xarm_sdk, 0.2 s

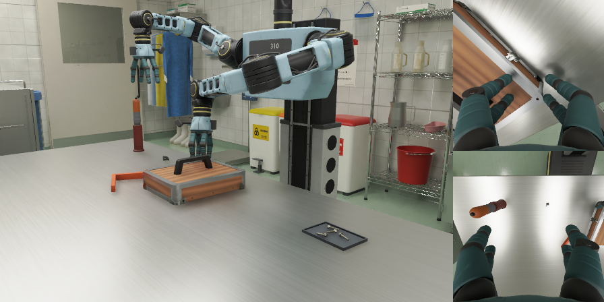R 351 -436 306, 0 0 -100, 0 100 0, 112, tips 19 -66 131, 19 66 131, -19 66 131, -19 -66 131. L 349 -79 64, 16 14 -98, -75 -63 -21, 50, tips 19 33 131, 19 -33 131, -19 -33 131, -19 33 131. Base. Camera 1092 961 366, -62 -76 -22, -77 63 -1
right.set_servo_cartesian([351.4, -436.3, 306.2, 179.9, -0.1, -179.9])
right.set_gripper_position(850)
right.move_thumb(18.6, -65.9, 131.2)
right.move_index(18.6, 65.7, 131.2)
right.move_middle(-18.6, 65.7, 131.2)
right.move_ring(-18.6, -65.7, 131.2)
left.set_servo_cartesian([349.4, -79.5, 63.6, -167.7, 0.3, -49.9])
left.set_gripper_position(380)
left.move_thumb(18.8, 33.3, 131.1)
left.move_index(18.6, -32.9, 130.9)
left.move_middle(-18.6, -33.1, 131.1)
left.move_ring(-18.6, 33.3, 131.2)
base.move(0.0, 0.0, 0.0)

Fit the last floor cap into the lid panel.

right.set_servo_cartesian([351.4, -435.9, 306.3, 180.0, -0.1, -179.9])
left.set_servo_cartesian([347.5, -80.6, 64.1, -167.7, 0.3, -49.8])
left.move_index(18.6, -33.0, 130.8)
left.move_middle(-18.6, -33.2, 131.0)
left.move_ring(-18.6, 33.4, 131.1)
base.move(0.0, 0.2, 0.0)
